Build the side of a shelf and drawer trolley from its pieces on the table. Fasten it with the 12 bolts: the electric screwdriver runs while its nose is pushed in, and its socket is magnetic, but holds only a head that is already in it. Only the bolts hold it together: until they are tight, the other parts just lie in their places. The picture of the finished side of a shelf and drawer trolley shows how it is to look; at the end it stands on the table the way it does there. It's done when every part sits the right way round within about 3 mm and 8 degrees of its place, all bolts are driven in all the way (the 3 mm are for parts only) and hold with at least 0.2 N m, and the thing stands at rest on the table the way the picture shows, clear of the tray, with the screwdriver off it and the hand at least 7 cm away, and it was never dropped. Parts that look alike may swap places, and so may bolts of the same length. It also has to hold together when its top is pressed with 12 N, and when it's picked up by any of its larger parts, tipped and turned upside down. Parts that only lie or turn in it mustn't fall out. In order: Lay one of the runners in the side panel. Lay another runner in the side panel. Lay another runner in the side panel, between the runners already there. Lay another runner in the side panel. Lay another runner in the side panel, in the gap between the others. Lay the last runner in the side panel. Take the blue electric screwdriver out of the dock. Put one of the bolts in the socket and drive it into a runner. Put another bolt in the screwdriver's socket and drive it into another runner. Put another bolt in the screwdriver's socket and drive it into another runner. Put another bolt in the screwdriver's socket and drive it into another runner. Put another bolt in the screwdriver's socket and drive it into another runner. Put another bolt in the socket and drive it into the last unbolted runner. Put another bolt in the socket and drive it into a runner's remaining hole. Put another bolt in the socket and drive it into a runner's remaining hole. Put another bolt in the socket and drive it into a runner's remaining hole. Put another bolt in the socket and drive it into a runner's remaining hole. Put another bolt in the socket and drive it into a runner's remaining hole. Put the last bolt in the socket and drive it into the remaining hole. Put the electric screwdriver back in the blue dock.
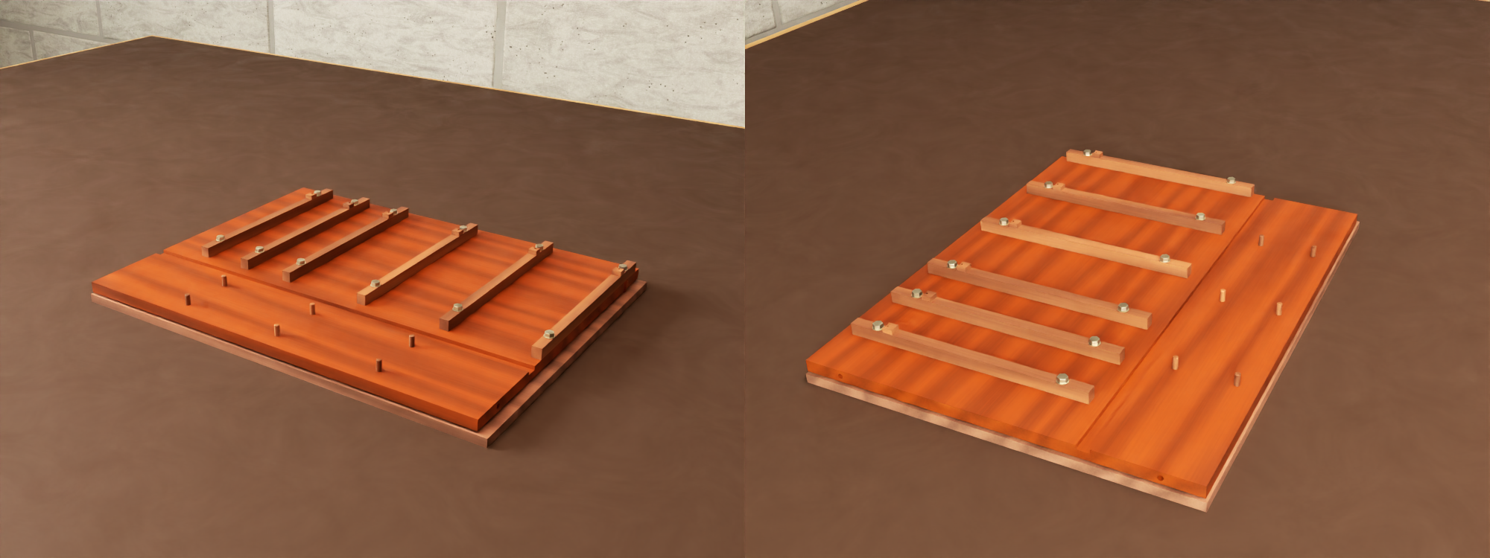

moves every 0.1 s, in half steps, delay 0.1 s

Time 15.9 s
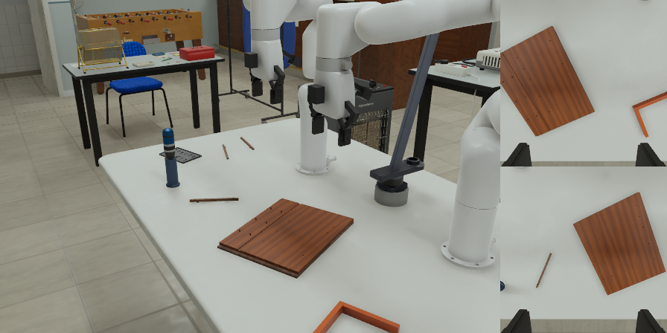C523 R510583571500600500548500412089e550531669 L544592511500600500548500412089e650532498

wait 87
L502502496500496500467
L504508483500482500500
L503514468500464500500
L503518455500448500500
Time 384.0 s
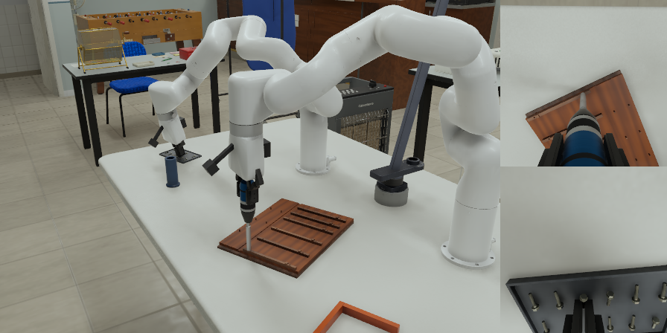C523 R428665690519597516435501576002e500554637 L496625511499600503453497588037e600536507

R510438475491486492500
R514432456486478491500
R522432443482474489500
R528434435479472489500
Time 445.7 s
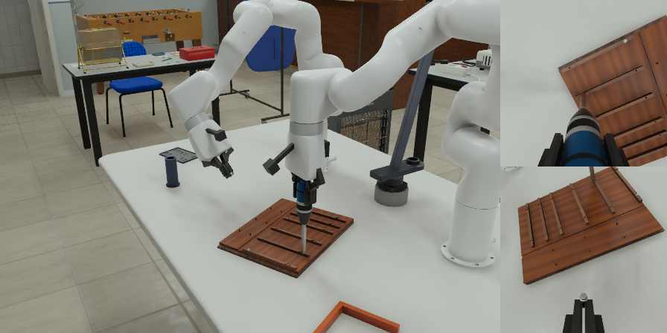C523 R482639573551576460422521441002e531534638 L529625508499600500452500588037e631529510

R538526416474482504500
R538526416476484506500
R545528415477486504500
R550526418483490505500
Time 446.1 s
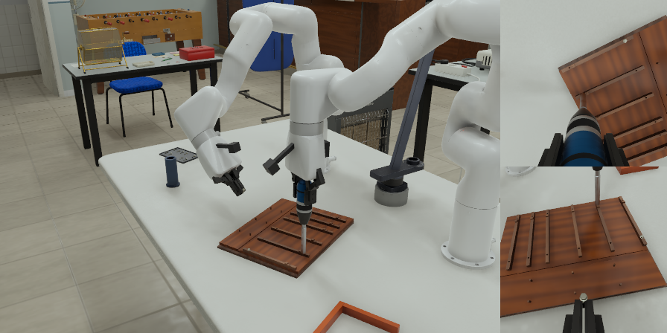C523 R491646553555569453431505427002e528538629 L529625508499600499452500588037e631529510

R555524417487494503500
R562520422
R563522429
R555528441498500501500
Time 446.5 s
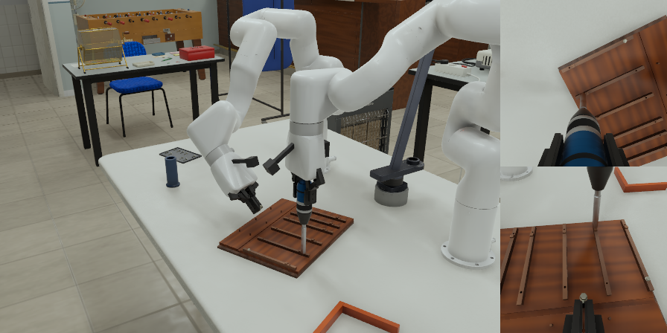C523 R502650538556567451434500425002e527540624 L529625508499600499452500588037e631529510

R538538461
R523542477
R516536488
R506522495
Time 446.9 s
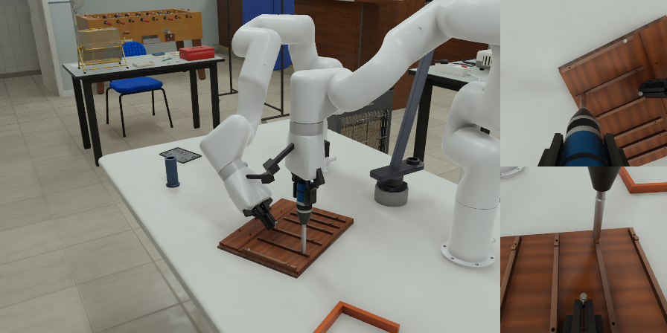C523 R511658530556567451434500425002e526544617 L529625508499600500452500588037e631529510

hold
hold
hold
hold
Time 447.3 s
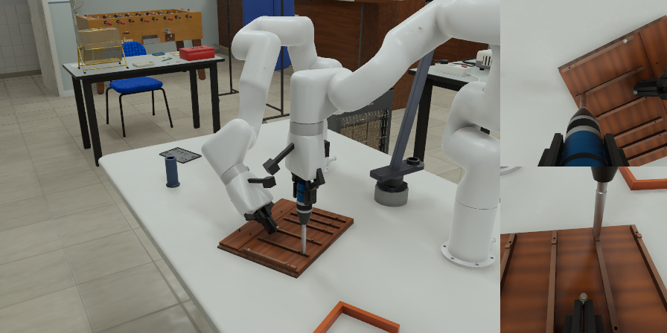C523 R511660530555567451434500425002e526544617 L529625508499600500452500588037e631529510

R500500500
hold
R500504500
R500508500
R500512500
R500510500
